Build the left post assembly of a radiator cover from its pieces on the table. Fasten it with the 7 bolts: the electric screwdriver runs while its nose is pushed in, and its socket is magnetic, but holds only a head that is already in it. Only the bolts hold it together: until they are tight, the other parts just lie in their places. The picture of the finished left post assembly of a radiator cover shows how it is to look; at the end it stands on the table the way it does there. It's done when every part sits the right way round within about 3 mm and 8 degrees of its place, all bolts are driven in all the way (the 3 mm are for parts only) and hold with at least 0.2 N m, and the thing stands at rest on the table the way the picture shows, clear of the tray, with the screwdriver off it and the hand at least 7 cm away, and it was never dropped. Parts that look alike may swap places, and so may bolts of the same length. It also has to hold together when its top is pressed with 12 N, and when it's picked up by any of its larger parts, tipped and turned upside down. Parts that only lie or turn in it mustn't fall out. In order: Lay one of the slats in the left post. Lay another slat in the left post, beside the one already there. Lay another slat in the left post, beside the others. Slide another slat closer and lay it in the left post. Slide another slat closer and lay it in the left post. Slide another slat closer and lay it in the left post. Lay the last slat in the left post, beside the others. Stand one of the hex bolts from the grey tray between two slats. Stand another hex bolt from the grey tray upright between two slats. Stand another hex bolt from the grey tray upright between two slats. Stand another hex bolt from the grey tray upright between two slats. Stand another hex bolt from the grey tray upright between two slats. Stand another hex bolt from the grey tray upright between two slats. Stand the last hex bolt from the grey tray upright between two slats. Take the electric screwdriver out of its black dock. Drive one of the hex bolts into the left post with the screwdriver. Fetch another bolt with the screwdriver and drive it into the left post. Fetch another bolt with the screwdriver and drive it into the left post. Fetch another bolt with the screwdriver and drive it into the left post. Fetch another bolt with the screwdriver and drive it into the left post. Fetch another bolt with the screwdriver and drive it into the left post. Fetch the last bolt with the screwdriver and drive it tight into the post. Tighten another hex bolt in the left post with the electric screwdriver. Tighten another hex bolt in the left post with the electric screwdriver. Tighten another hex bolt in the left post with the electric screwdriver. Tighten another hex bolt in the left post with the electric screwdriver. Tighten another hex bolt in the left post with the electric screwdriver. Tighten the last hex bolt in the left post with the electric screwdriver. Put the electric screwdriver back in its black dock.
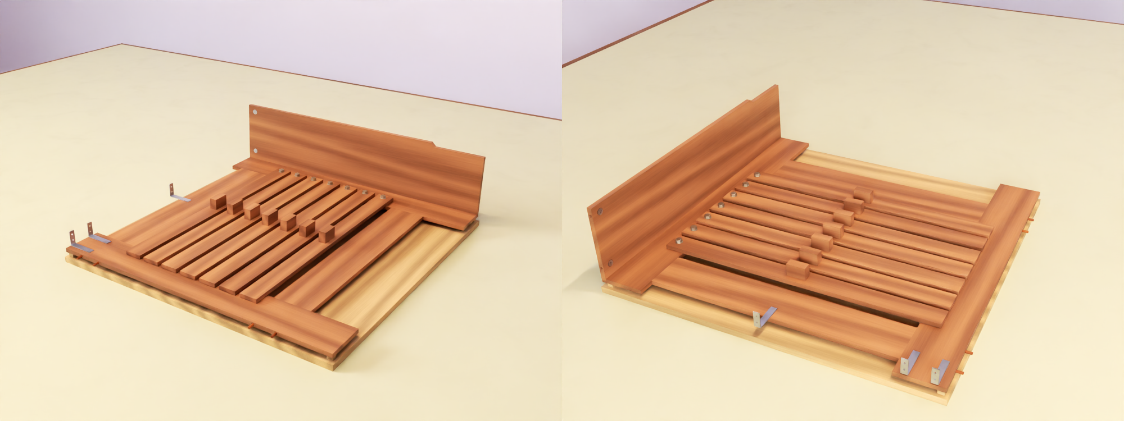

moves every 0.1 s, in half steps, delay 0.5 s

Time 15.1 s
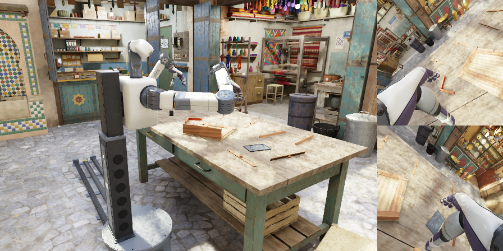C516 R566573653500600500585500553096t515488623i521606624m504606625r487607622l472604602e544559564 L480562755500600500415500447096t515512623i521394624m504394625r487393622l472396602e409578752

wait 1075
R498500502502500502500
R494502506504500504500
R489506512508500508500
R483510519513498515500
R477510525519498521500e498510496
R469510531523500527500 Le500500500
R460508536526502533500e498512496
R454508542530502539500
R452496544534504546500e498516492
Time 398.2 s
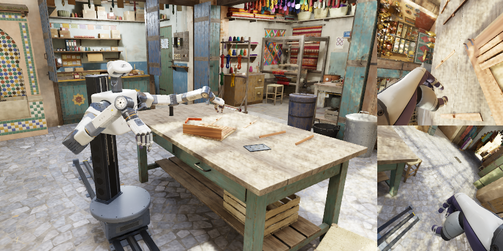C516 R449604527500600500577500437021t515522625i515572625m507543575r490540566l479539559e362604547 L565620773510586550401505512008t516470625i517437628m506456569r490460561l479461555e467600793

L500512538492464498500t500501500i500499500
L500512540492464498500t500501500i500501500r500500501
L500510540492464498500t500497500
L502510540494464498500t500495499i500504499
L502512540494462498500t500491499i500508499m500500498r500499498l500500498
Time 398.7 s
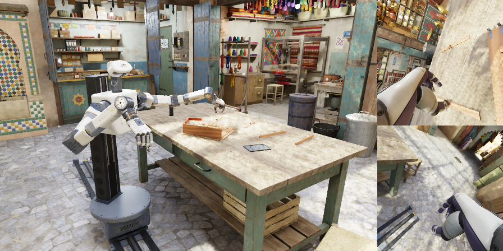C516 R449604527500600500577500437021t515522625i515572625m507543575r490540566l479539559e362604547 L565623783497590543403506479025t515481625i515425626m506457574r491460565l479461559e469601790

L502512540494464498500t501486497i501514497m500500497r500500497l500500497
L500512540494464498500t501480495i502520495m500500497l501500497
L500512540494464498500t500505501i500496501m500500502r500500502l500500501
L500514542492462498500m500500502r500500502
L500514542494464498500m500500502
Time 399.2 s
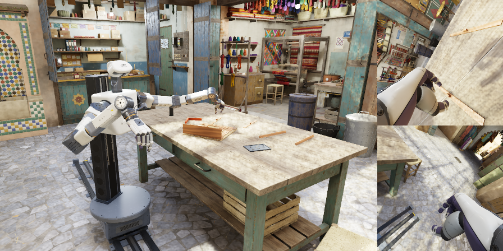C516 R449604527500600500577500437021t515522625i515572625m507543575r490540566l479539559e362604547 L564626793486593534415506448023t515479624i515426625m506457574r491460566l479461560e472602786

L500518540494464498500m500500501r499500501l500500501
L498524536494468498500
L499532528496474498500
L501534518498482498500
L502532508
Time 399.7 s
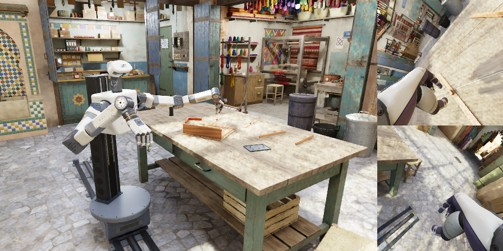C516 R449604527500600500577500437021t515522625i515572625m507543575r490540566l479539559e362604547 L564630803478595521437503422017t515476624i516430625m506457573r491460565l479461559e477601780

L500522502
hold
hold
L500500500
hold
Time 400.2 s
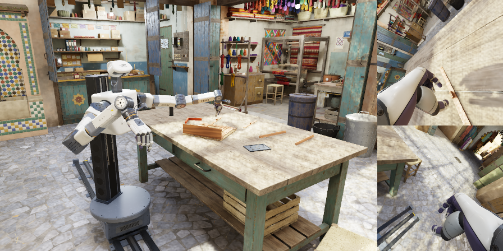C516 R449604527500600500577500437021t515522625i515572625m507543575r490540566l479539559e362604547 L564637810476596511457500410021t515479624i516428625m506457574r490460566l479461560e482599772

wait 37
L498506498
L496512496
L496520496
L498526498
L500526498
L500518498
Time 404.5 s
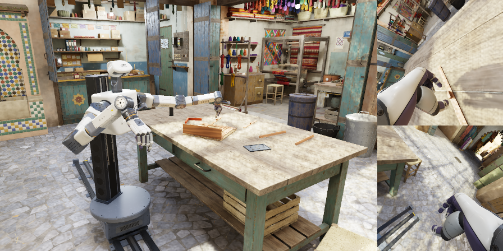C516 R449604527500600500577500437021t515522625i515572625m507543575r490540566l479539559e362604547 L564639810476596512456500410021t515479624i516428625m506457574r490460566l479461560e482600772

L500510498
L500506500
hold
Li499500500
hold
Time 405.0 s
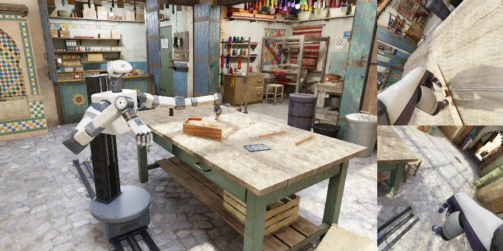C516 R449604527500600500577500437021t515522625i515572625m507543575r490540566l479539559e362604547 L563644809476596512456500410021t515479624i516428625m506457574r490460566l479461560e481603773

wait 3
Li500501500
L500500500
L500498500t500497500i500504500
L500496502t500495500i500505500
Li500506500
L500498500t500496500i500506500
Lt500496500i500506500
Lt500496500i501506500
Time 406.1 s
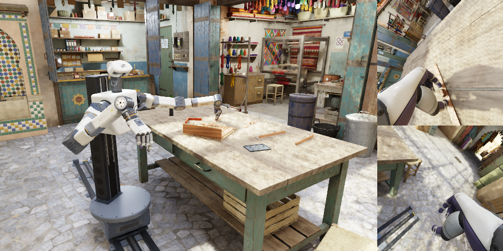C516 R449604527500600500577500437021t515522625i515572625m507543575r490540566l479539559e362604547 L563645809476596512456500410021t515478624i515428625m506457574r490460566l479461560e481603773

Lt500496500i501506500
Lt500496500i501506500
Lt499500500i500502499
Lt500496499i500506498r500500499l500500499
Lt501491497i501510496m500500497r500500497l501500497
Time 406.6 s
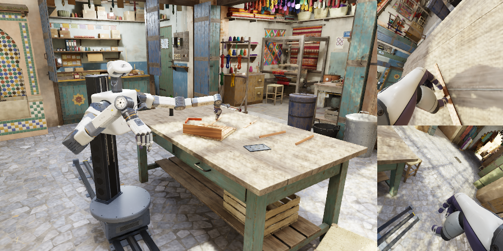C516 R449604527500600500577500437021t515522625i515572625m507543575r490540566l479539559e362604547 L563645809476596512456500410011t515472624i515436626m506457574r490460566l479461560e481603773

Lt501488496i502511496
Lm500500497r500500497l501499497
Lt501488497i502511497m500500497r500500497l501500497
Lm500500497l500500498
L500498500m500500497r500500497l500500498
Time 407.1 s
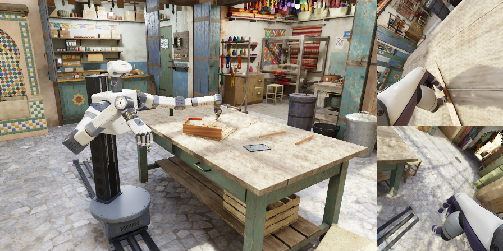C516 R449604527500600500577500437021t515522625i515572625m507543575r490540566l479539559e362604547 L563645809476596512456500410007t515471625i516441626m506457574r490460566l478461559e481603773

L500494500m500500497r500499497l500500498
L500486500m500500497l500499498
L500480500m500500497r500499498l500499498
L500472500m500500497r500499498
L500466500l500499499
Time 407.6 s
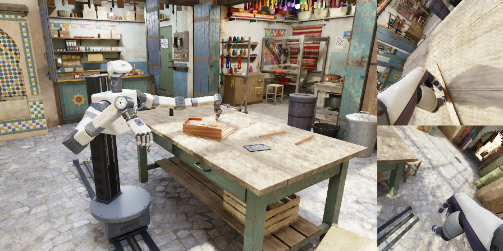C516 R449604527500600500577500437021t515522625i515572625m507543575r490540566l479539559e362604547 L563645809476596512456500410005t515469624i516441626m506456569r490460561l479461555e481603773

L500474500m500499498r500499499l500499499
L500490500500500502500r500499499
L500498500r500499499
L500500498r500499499
hold
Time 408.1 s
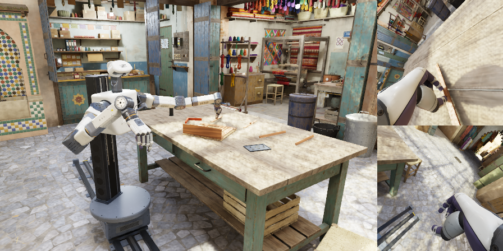C516 R449604527500600500577500437021t515522625i515572625m507543575r490540566l479539559e362604547 L563641809476596512457500410005t515469624i516441626m506456565r490459557l478459552e481602773

hold
hold
Lt502489497
hold
hold
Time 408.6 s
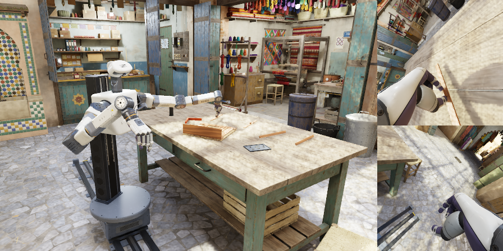C516 R449604527500600500577500437021t515522625i515572625m507543575r490540566l479539559e362604547 L563637809475596512456500410006t515469624i516441626m506455563r490458556l478458551e481600773

hold
hold
hold
hold
hold
hold
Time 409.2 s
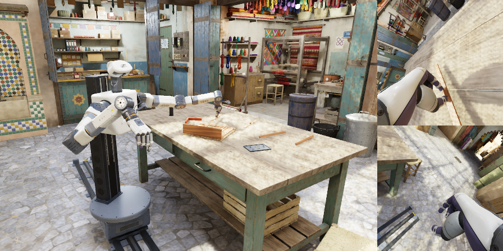C516 R449604527500600500577500437021t515522625i515572625m507543575r490540566l479539559e362604547 L563637809475596512457500410006t516469624i516441626m506455563r490457556l478458551e481600773

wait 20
L500498500i501511496
L500482500t501491498i501510497
L500460500i501509497
L500436500t501492498e504464502
L500420500500502500500i501508497
L498424492500512500500
L495438476498526500500i501507498
L491462470498534500500t500492498m500500501r499500501
L492480466498536500500
L492492464498538500500r500500501l501500501
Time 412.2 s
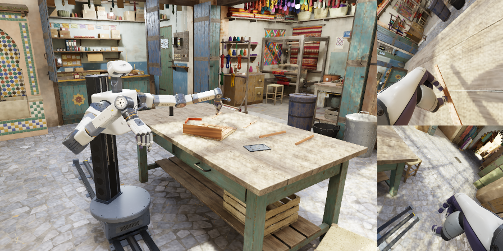C516 R449604527500600500577500437021t515522625i515572625m507543575r490540566l479539559e363604547 L563630809475596512456500410006t516470624i516441626m507455563r490457556l478458551e482596773

L492498464498538500500
L490500465498538500500
L492500466496538500500
L490500463496538500500
L492500464498536500500
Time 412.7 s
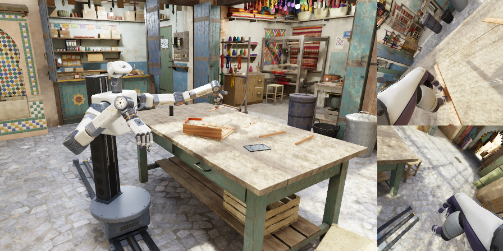C516 R449604527500600500577500437021t515522625i515572625m507543575r490540566l479539559e363605547 L562616804479596516438500422006t515469624i516441626m507455563r490458556l478458551e478595780

L492500466498536500500
L492498466496538498500
L490498465496538498500
L490500465498538500500
L492500466498536500500
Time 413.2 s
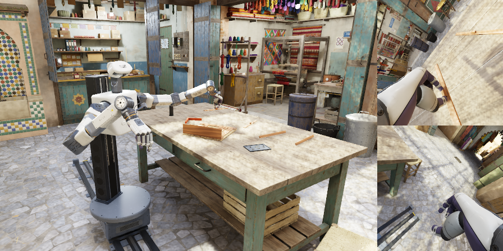C516 R449604527500600500577500437021t515522625i515572625m507543575r490540566l479539559e363605547 L560616794486597521415499447006t515469624i516441626m507455564r490457557l479458552e470598789

L492500466498538500500
L492498466498538500500t501493498m500500501
L492498466498538500500
L492500466498536500500
L492500466498536500500
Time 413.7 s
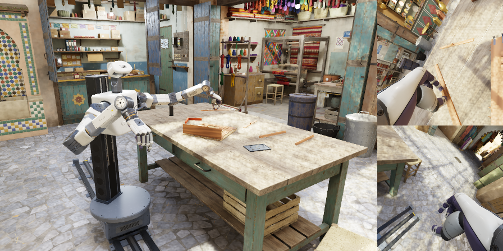C516 R449604527500600500577500437021t515522625i515572625m507543575r490540566l479539559e363605547 L558616785494597523402499478006t515469624i516441626m507455564r490457557l479458552e464598795

L492500466498538500500e487490511
Re496494500 L492500468498538498500
L492500468498538498500e492494506
L492500466498538500500
L492504466498538500500
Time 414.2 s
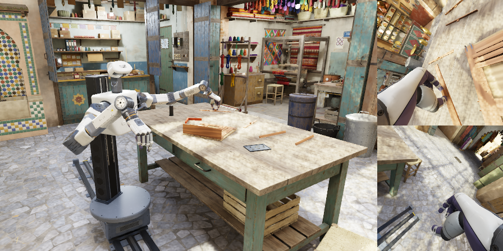C516 R449604527500600500577500437021t515522625i515572625m507543575r490540566l479539559e363605547 L556616776502597523401499512006t515469624i516441626m507455564r490457557l479458552e460597799

L494500466498538500500
L492500468498536500500
L492498466498536500500
L492500468500538500500
L492500468500538498500
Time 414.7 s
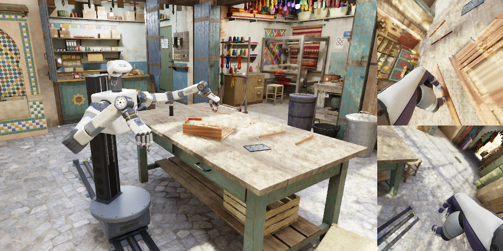C516 R449604527500600500577500437021t515522625i515572625m507543575r490540566l479539559e362603547 L554616767510597520411500545006t515469624i516441626m507455564r490457557l479458552e458596801

L492500468500538498500
L492500466500538500500
L492500466500538500500
L492500466498536500500
L492500466498536498500
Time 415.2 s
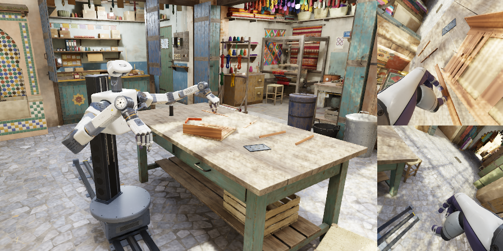C516 R449604527500600500577500437021t515522625i515572625m507543575r490540566l479539559e362603547 L552616758516598515430500572006t515469624i516441626m507455564r490457557l479458552e459597799

L492500468500538498500
L492500468500538500500
L492500466500538500500
L492500466500536498500
L492500468500536498500
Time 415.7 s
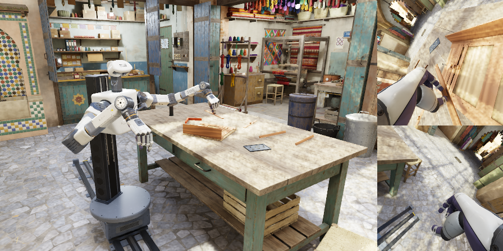C516 R449604527500600500577500437021t515522625i515572625m507543575r490540566l479539559e362603547 L550616749521597509459501591006t515469624i516441626m507455564r490457557l479458552e463600796

L492500466500538500500
L494502466502538500500e526498469
L496502466502538498500
L496500468500538498500
L494504468500536500500
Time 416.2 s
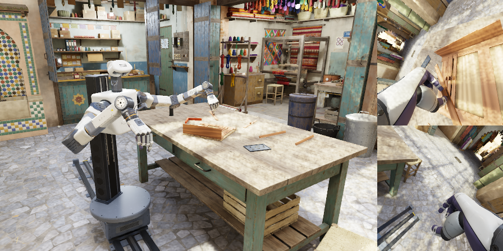C516 R449604527500600500577500437021t515522625i515572625m507543575r490540566l479539559e362603547 L548616740524597501491501600006t515469624i516441626m507455564r490457557l479458552e469603789

L492512468500536500500
L493526470500532500500
L495538476500528498500t500493498
L497550484500518498500
L498556494500508500500
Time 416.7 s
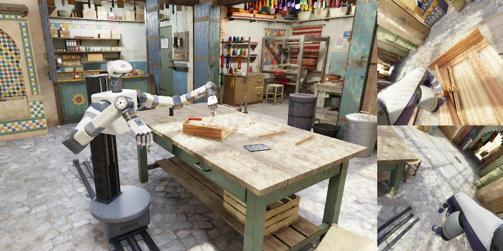C516 R449604527500600500577500437021t515522625i515572625m507543575r490540566l479539559e362604547 L546616731525597493525500597006t515469624i516441626m507455564r490457557l479458552e476603781

L500560498
L502560500
L500550500
L500538500
L498522502
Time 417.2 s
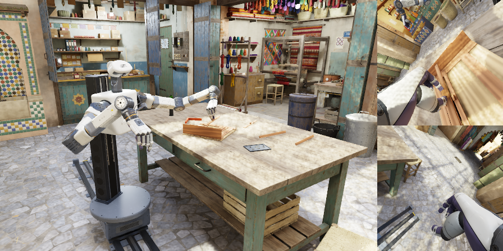C516 R449604527500600500577500437021t515522625i515572625m507543575r490540566l479539559e362604547 L545624724523596487550500587006t515469624i516441626m507455564r490457557l479458552e479606775

L500508500
hold
hold
hold
hold
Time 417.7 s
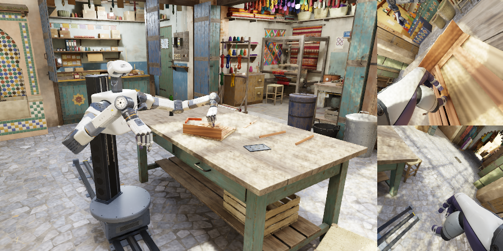C516 R449604527500600500577500437021t515522625i515572625m507543575r490540566l479539559e362604547 L545637724522597487551500586006t515469624i516441626m507455564r490457557l479458552e477611775

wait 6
Lt501493499
hold
hold
Lt501493498
hold
hold
hold
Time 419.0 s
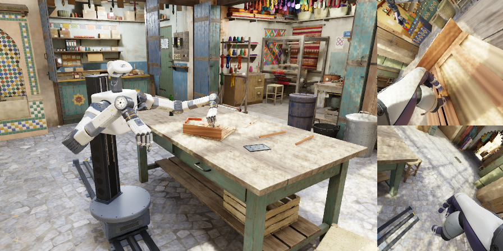C516 R449604527500600500577500437021t515522625i515572625m507543575r490540566l479539559e362604547 L545638724522597487550500586006t515469624i516441626m507455564r490457557l479458552e477612775

hold
hold
hold
hold
hold
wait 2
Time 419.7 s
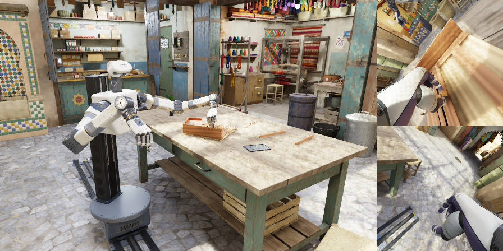C516 R449604527500600500577500437021t515522625i515572625m507543575r490540566l479539559e362604547 L545638724522597487550500586006t515469624i516441626m507455564r490457557l479458552e477612775

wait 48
L500502500500502500500
L502504500498502502500
L502508498
L502508498
L500510500
L500508502
L500506502
L500504500
Lt500494499i501507498
hold
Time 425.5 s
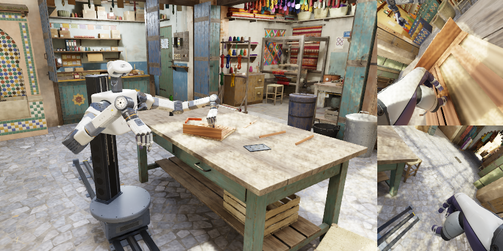C516 R449604527500600500577500437021t515522625i515572625m507543575r490540566l479539559e362604547 L545640724521597486551501586006t515469624i516441626m507455564r490457557l479458552e477612775

hold
Lt501493498
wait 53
Lt502494499
hold
hold
Lt501493498
L504502500
L506502498
L506502496
Lt501495499i501506498
L502502498t500498499i500502499
L502502498t500501500i500499500
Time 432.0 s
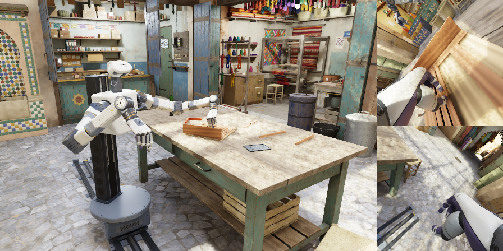C516 R449604527500600500577500437021t515522625i515572625m507543575r490540566l479539559e362604547 L545641724522597486551501586004t516468624i516443625m507455565r490457557l479458552e477613775

Lt500503500i500497500
Lt500505500i499494500
Lt499505500i499491500m500501504r500501504l500501503
Lt499504500m500500506r500502506l500502505
Lm500500506r500502506l500502505
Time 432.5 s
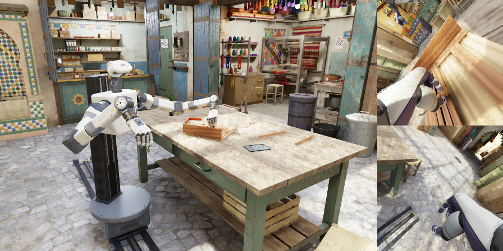C516 R449604527500600500577500437021t515522625i515572625m507543575r490540566l479539559e362604547 L546641723522597486551501586004t516468624i516442625m507455565r490457557l479458552e478612774

Lt500503500i500497500m500500505r500501505l500501504
Lt500504500i500496500m500501504
L500498500i500496500l500500502
Lr500500501
hold
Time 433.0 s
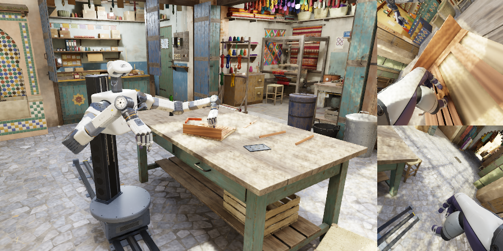C516 R449604527500600500577500437021t515522625i515572625m507543575r490540566l479539559e362604547 L546641723522597486551501586014t515474624i515433625m507456569r490459562l479460556e478612773

L500496500
L500492500
L500484500
L500476500
L500470500
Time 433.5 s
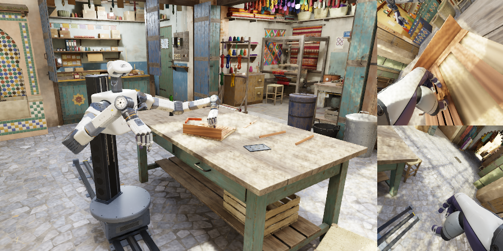C516 R449604527500600500577500437021t515522625i515572625m507543575r490540566l479539559e362604547 L546641723522597486551501586020t515477624i515428625m507457574r490460566l479461559e478612773

L500470500
L500482500
L500492500
hold
L500500500
